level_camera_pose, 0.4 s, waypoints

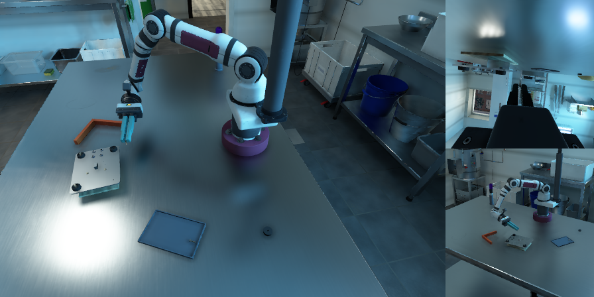R -315 516 603, 9 25 -96, 100 2 10, 6. Camera 588, 0 68 73, 100 0 0
R421629401509525404600502510006

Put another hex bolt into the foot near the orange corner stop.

R413629399509525404599502510000
